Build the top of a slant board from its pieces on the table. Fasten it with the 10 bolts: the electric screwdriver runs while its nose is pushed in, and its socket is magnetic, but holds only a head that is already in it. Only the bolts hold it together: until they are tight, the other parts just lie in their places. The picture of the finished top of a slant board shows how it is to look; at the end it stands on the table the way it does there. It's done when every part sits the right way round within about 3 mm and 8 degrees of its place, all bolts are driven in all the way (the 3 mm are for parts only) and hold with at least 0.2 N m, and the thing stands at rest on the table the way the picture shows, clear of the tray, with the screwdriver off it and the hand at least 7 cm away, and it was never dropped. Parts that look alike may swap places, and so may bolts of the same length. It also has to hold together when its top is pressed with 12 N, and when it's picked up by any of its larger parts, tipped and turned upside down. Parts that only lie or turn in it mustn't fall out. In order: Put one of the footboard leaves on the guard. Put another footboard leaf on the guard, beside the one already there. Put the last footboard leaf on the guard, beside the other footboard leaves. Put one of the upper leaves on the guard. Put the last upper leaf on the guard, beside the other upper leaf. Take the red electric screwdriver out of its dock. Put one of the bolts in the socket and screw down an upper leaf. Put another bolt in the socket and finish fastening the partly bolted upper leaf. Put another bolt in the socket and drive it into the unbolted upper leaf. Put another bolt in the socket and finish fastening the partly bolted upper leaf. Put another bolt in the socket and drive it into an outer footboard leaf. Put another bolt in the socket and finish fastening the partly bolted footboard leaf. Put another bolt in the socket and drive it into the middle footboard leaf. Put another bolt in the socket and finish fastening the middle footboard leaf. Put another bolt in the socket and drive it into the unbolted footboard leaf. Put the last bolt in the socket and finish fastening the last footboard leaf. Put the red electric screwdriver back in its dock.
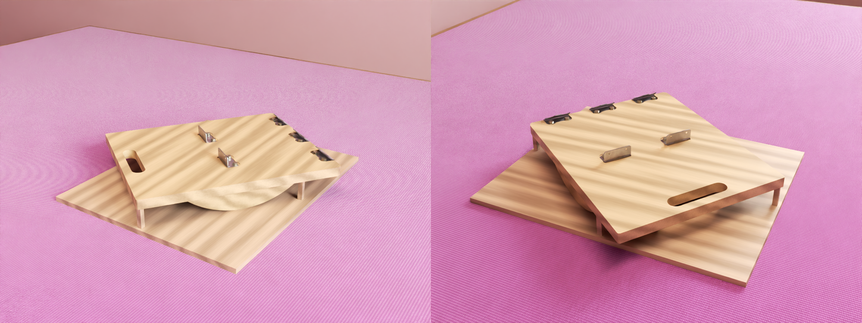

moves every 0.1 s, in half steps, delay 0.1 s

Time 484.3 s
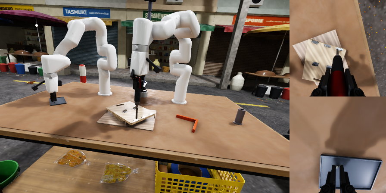C519 R348591469495600504426493567008e404461523 L496542410500600499453499412030e561465494

R497500502507440500500
R497500502507438500500
R497500502507438500500
R495500503510440501500
R495500503510440501500
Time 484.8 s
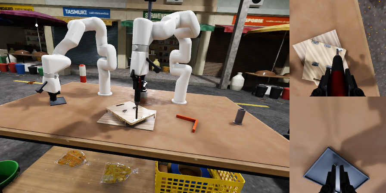C519 R347591470491599507402490515008e404461523 L496542410500600499453499412030e561465494

R497500502509440499500
R498500504511440498500
R497500502511440498500
R495500503511440498500
R495500503511440498500
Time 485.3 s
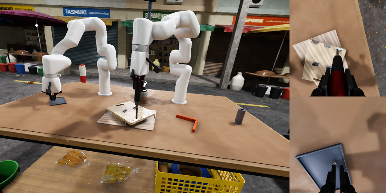C519 R346591471487599510409492458008e404461523 L496542410500600499453499412030e561465494

R497502502511442498500
R497504502511452498500
R498506501509462499500
R497504499506474499500
R500504500504486500500
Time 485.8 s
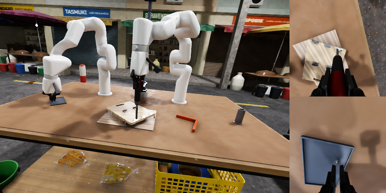C519 R345592471483598512438499422008e403461523 L496542410500600499453499412030e561465494

hold
R501502502500498500500
hold
hold
hold
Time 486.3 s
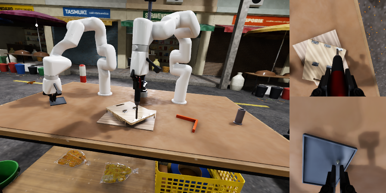C519 R345592471483598513441500419008e403461522 L496542410500600499453499412030e561465494

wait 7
L500504500
L500500500
L501496502
L501494502
L500490500
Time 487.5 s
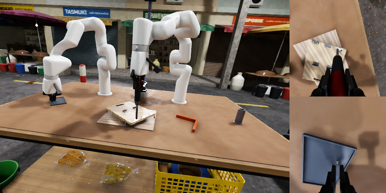C519 R345592471483598513441500419008e403461522 L496542410500600499453499412030e561465494

hold
hold
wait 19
L500500500
L500502500
L500504500
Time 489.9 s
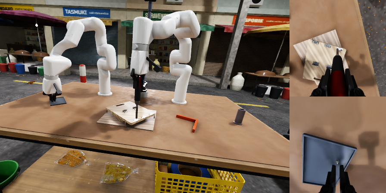C519 R345592471483598513441500419008e403461522 L496542410500600499453499412030e561465494

L500504500
L500504500
L500506500
L500506500
hold
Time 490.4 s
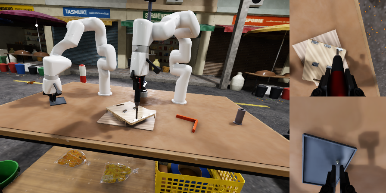C519 R345592471483598513441500419008e403461522 L496543410500600499453499412030e561465494

hold
hold
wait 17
R499500498498498497500 L500502500
R497502499492492491500 L501504502
R498506501492490491500 L501506502
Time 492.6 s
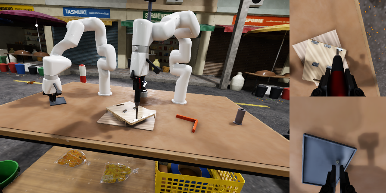C519 R345592471484598511442500418008e402461522 L496543410500600499453499412030e560465494

R499510503497494495500 L501508502
R502510499 L501510502
R498508501 L500510500
R500506500 L500510500
hold
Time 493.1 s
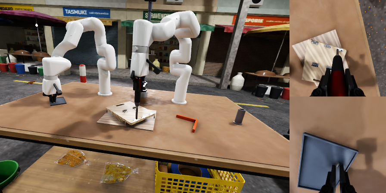C519 R345594471487599508445500416008e401462522 L496544410500600499453499412030e561465494

R500502500 L501510502
hold
R500502500500500500495
L500510500
hold
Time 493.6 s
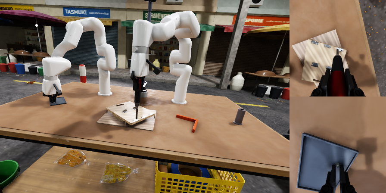C519 R345595471487599508445500416007e401462521 L496544410500600499453499412030e561465494

R500502500500500500494
hold
hold
hold
hold
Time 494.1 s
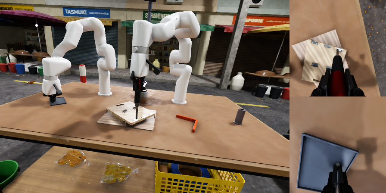C519 R345595471487599508445500416002e401462521 L496544410500600499453499412030e560465494

hold
hold
L501510502
hold
hold
